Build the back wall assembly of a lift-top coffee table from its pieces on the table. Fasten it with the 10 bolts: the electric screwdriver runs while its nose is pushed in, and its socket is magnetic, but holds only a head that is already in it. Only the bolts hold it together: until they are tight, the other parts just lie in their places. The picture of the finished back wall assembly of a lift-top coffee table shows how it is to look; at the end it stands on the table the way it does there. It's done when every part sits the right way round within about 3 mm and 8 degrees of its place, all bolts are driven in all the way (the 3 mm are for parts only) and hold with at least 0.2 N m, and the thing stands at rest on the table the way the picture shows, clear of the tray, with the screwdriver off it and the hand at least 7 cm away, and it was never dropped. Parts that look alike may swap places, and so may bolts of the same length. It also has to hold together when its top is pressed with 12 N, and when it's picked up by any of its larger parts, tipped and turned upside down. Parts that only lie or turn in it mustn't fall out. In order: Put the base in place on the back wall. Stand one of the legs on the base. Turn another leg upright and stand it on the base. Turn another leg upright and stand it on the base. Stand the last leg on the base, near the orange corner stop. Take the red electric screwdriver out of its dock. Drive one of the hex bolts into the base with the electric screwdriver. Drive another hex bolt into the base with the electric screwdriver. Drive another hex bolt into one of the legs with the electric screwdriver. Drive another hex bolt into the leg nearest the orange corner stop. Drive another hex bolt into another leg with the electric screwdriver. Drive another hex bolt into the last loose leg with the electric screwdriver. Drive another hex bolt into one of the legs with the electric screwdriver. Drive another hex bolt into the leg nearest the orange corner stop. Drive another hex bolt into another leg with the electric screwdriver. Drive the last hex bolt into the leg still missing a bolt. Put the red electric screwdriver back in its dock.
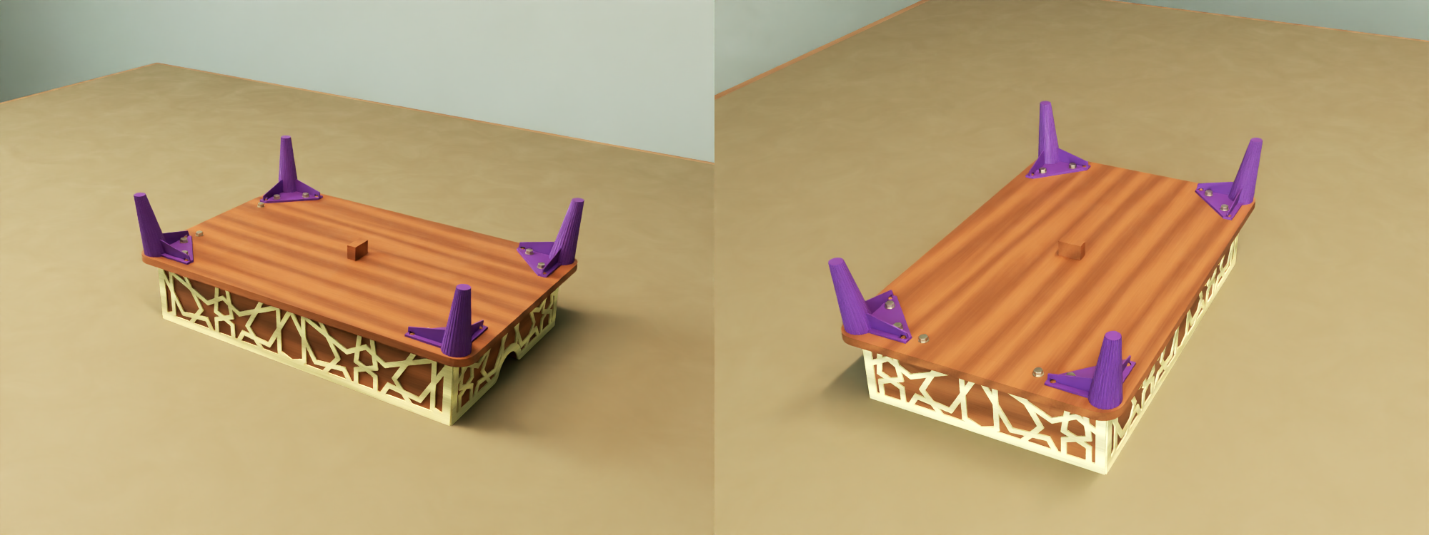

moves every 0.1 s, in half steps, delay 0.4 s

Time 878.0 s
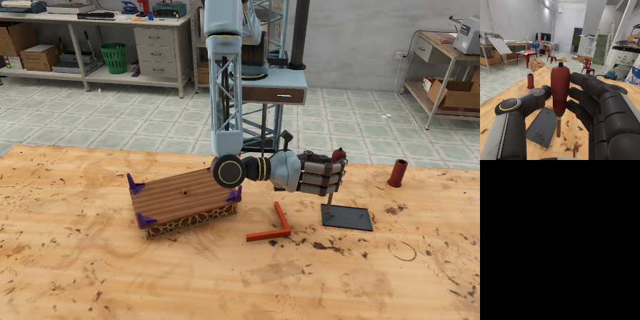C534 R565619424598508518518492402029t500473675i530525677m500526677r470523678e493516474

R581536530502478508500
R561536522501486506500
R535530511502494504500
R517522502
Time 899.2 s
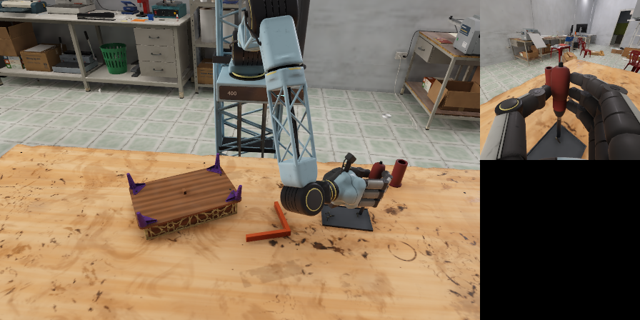C534 R598639439585517551551502414029t500473675i530525677m500526677r470523678e519531464

hold
hold
hold
hold
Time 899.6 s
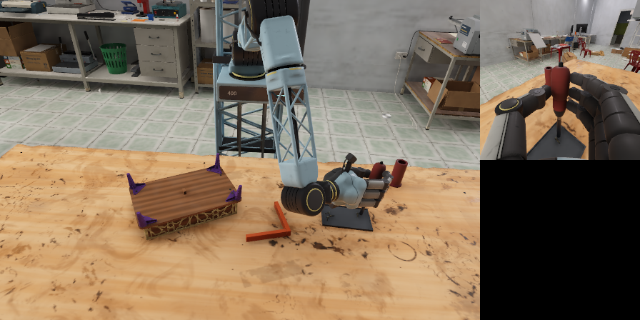C534 R599639438585517551551502414029t500473675i530525677m500526677r470523678e519531464

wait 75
R500496500
R500490500
R499486503
R499484503
R501486502498498501500
R504486503497496504500
R510488511491490509500
R517490523485482515500
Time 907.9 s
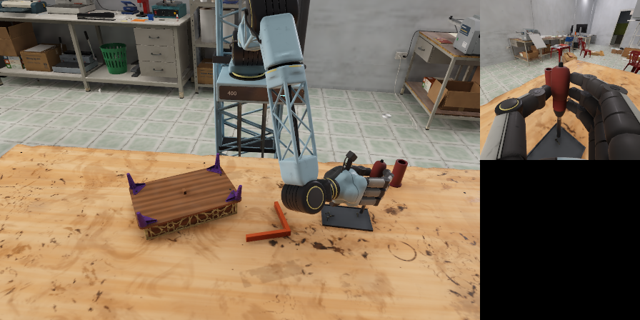C534 R599637439585517551551502414029t500473675i530525677m500526677r470523678e519530465

R526496536478474523500
R530500545471466531500
R532506553467460536500e596438558
R531512558464458539500
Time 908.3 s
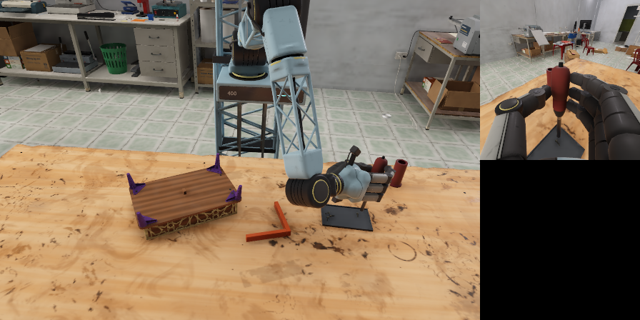C534 R600635440581522554555501417029t500473675i530525677m500526677r470523678e521527467

R525518561464456539500
R519522562464456539500
R514530561462456540500
R507536562463456542500e586462574
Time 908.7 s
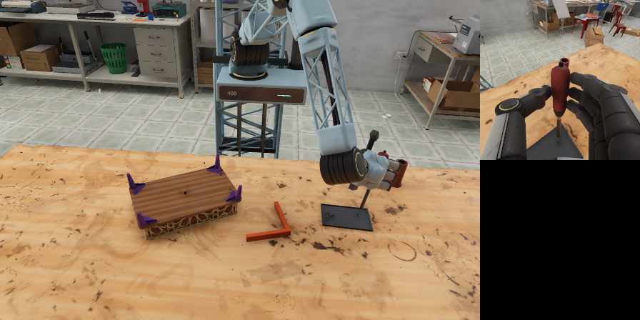C534 R605636450559549564573499432029t500473675i530525677m500526677r470523678e535516475

R503538557464458539500e575472569
R495540550466460538500e566480562
R491540543467462536500e560488554
R492536536471466531500
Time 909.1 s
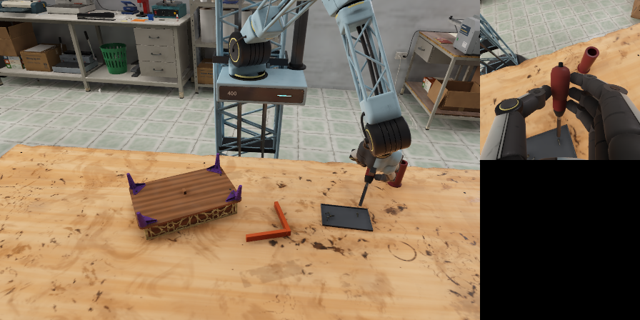C534 R608643462523576560589507456029t500473675i530525677m500526677r470523678e554506489

R490530528478474523500
R493524517487484514500
R494514510493492508500
R496506502
